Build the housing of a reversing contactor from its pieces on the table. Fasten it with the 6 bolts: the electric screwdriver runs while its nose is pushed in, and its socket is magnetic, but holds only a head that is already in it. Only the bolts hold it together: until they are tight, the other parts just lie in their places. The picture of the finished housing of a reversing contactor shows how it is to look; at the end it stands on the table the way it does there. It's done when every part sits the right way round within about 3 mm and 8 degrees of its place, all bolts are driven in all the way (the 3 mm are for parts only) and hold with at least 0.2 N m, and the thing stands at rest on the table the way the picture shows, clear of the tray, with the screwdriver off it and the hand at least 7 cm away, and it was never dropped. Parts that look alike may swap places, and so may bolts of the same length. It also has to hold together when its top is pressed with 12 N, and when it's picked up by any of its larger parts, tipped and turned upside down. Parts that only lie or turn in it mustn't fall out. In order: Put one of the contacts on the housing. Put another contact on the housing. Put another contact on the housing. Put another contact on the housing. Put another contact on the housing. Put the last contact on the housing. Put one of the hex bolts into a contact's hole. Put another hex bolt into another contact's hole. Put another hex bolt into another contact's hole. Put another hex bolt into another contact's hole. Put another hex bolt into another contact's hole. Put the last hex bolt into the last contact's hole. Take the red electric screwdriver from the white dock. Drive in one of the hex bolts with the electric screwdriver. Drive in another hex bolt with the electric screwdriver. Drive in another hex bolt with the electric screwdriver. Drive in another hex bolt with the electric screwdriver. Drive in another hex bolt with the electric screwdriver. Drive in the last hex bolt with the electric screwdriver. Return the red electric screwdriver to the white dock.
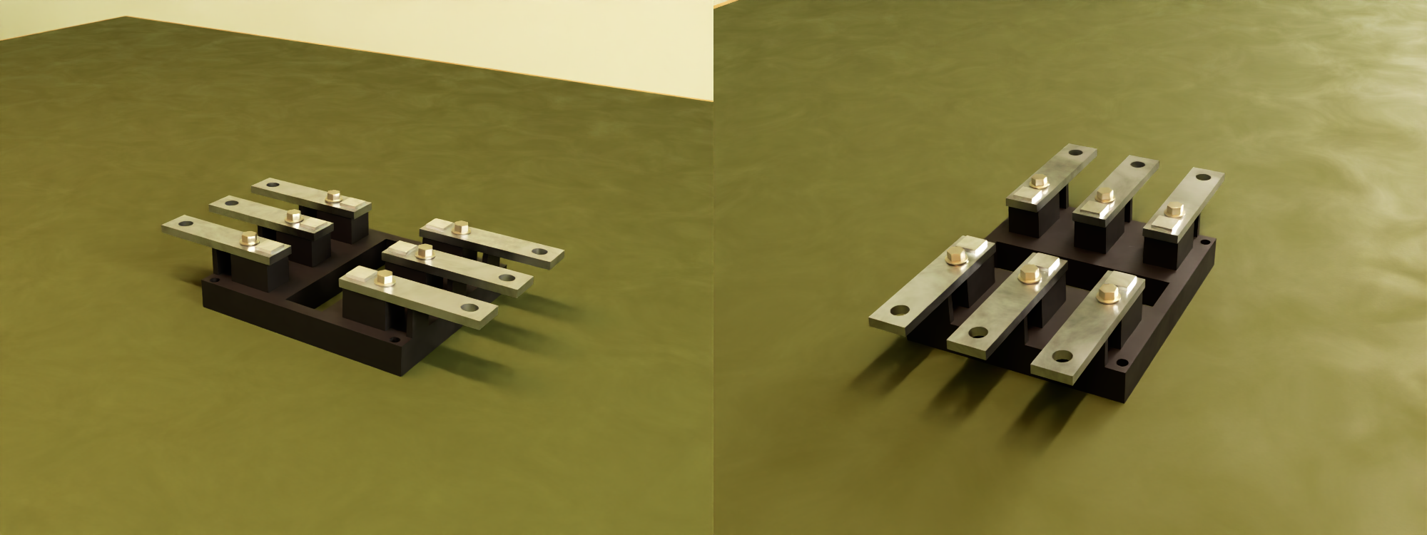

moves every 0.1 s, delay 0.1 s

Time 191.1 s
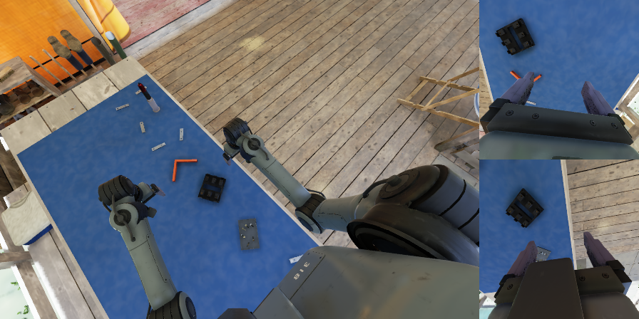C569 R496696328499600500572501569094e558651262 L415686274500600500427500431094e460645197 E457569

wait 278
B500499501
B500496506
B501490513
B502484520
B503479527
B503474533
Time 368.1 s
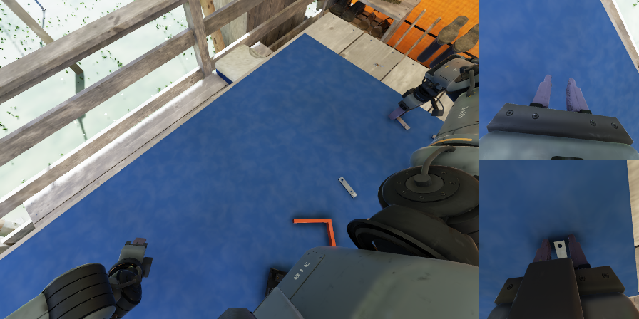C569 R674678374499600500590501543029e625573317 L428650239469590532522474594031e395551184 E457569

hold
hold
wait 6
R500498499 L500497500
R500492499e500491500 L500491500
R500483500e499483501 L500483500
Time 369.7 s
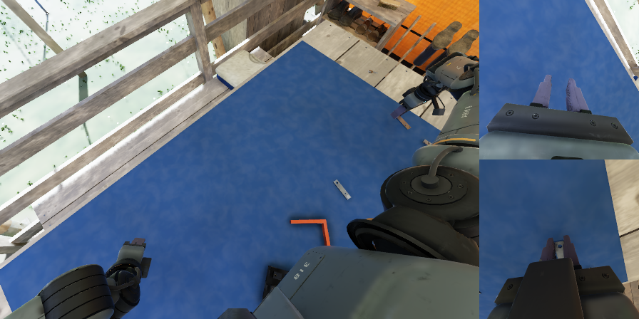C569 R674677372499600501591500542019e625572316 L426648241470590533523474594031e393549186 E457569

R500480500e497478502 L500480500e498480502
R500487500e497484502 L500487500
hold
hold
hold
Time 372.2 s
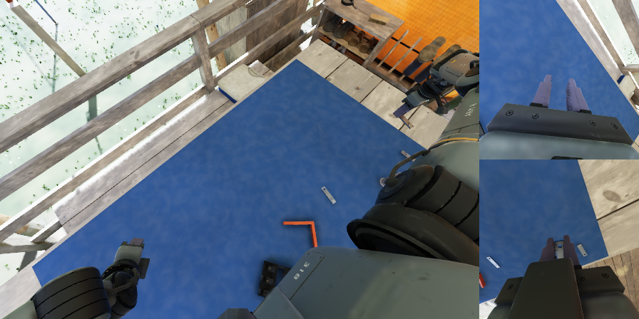C569 R674678372500600500591500542019e626573316 L427650241470590532523474594031e394551185 E457569

R499500500
hold
hold
hold
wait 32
R499500499 L500500500500500500513
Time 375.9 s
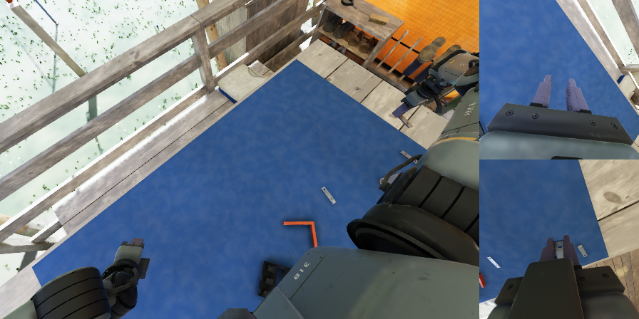C569 R674679373499600500591500542019e626573317 L427650241470590533523474594031e394551185 E457569

R496499498500499500500 L501500501501499500500
R490498495499497502500 L502500503502498498519
R478497488496495504500 L504501508504498495500
R466499479494493506500 L506502512507496492500
R458499474494490508500 L509502514509495490500
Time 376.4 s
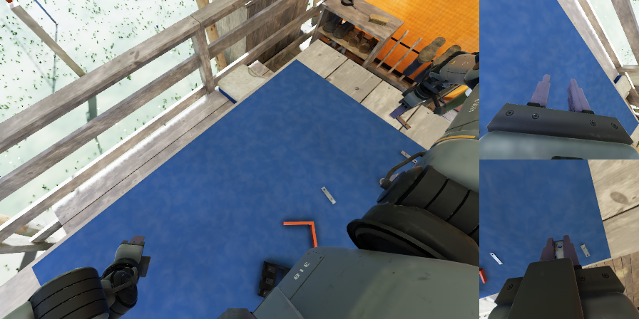C569 R668678370497600497589504546019e625566317 L428650243472590535520470593044e393552183 E457569

R454498472493489509500 L511502515509495489500
R451498471493490510500 L511502515509494488500
R450498472494490510500 L510502515509494487500
R451497473494489510500 L510503515509495486500
R452495473494489511500 L510503514508495486500
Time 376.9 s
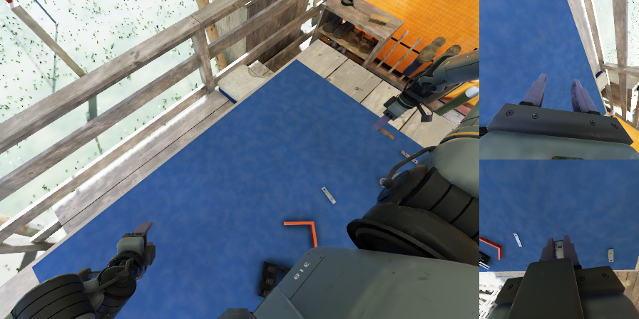C569 R643677355482597484577523560019e623552317 L433652251487587547501453588050e391560172 E457569

R454495472494490511500e493486502 L510502513508494487500e500512483
R454496471495490511500 L511502512508495486500
R452497471495490511500 L511503511507495485500
R451496471495490511500 L511503510506495485500
R451493472496490512500 L511503510506496486500
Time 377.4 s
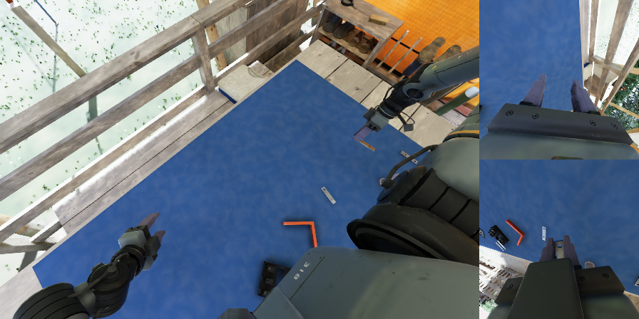C569 R617676339468590470557543570019e620545318 L439654258504581558478444580050e392568163 E457569

R453493473496491512500 L511503509506496486500
R454494474496491512500 L511503507506496485500
R453495474497491512500 L512502506505496484500
R452497473497492513500 L511503504504496484500
R453497471497492513500e500508503 L511504503504497485500
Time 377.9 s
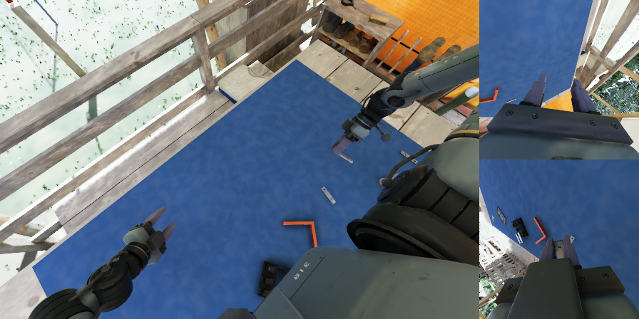C569 R590672324455579458532558575019e619543318 L445655263520571567455446571050e393575157 E457569

R455496471498492513500 L512505502504497485500
R456495472498493513500 L512505501503497484500e502509497
R455494473498493513500 L512505500503497483500
R454495472498493513500 L512505500503498484500
R455494472498494514500 L513505499502499484500
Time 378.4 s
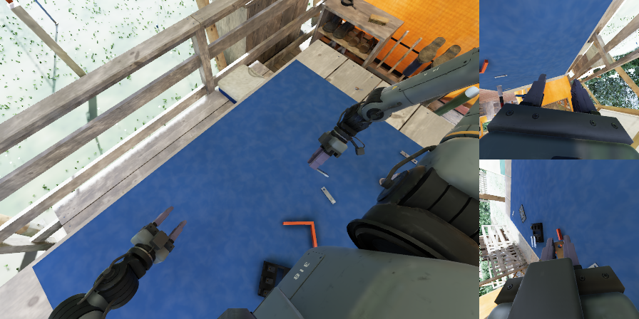C569 R564670308444564447505566575019e621550319 L452658264536558573436458565050e394581155 E457569

R456494472499494514500 L512505498502499484500
R453495474499495514500 L512506496502499484500
R451496474499495514500 L512506495501499484500
R453497474500495514500 L511505494500500484500
R454497474500495515500 L512505493500500483500
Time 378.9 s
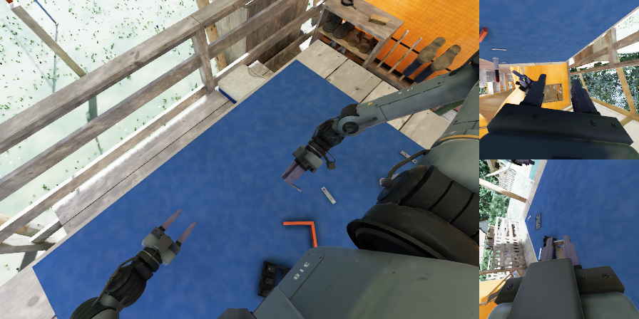C569 R538667292436547439479566572019e624567319 L459661262550543576425478562050e396588154 E457569

R455496474499496515500 L512506492500500483500
R455495474499497514500 L513507491500501484500
R455495475500497514500 L513507491500502484500e502512505
R455495475500497515500 L513507490500502484500
R456493475500498515500 L513506490499502484500
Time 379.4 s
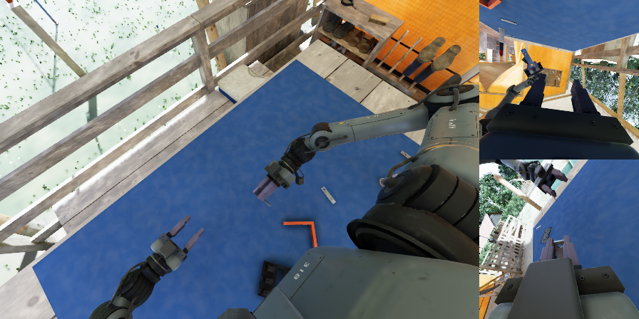C569 R513665278430527434456557570019e622595314 L466665258562525575423503563050e397595155 E457569

R457492474500498515500 L513507489498503484500
R456495474501499514500 L512508488499504484500
R456495474501499514500 L511508488499503485500
R460495475500499513500 L510506490498503487500
R469496479500500510500 L508504493499503490500
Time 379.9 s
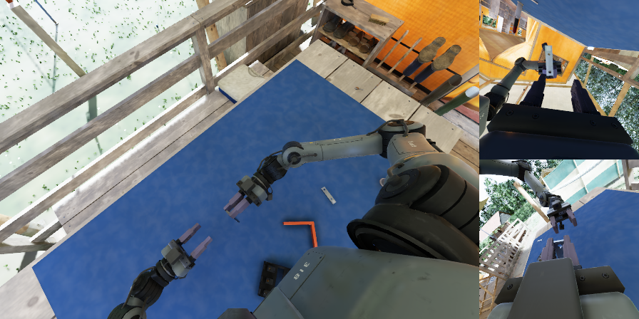C569 R488661263428507431439541568019e609620308 L473668251570506571431527567050e401603156 E457569

R482498488500500506500 L505502497500501495500
R493500496500500503500 L504501498500500498500
hold
R500500500 L500501500
hold
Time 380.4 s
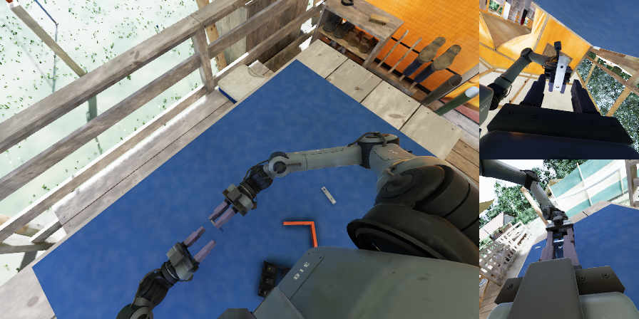C569 R479660257428499431435534568019e601628305 L476669249572500569435535568050e402607156 E457569

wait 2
B499500500
B493500500
L500500500 B483500500
B471500500
B460500500
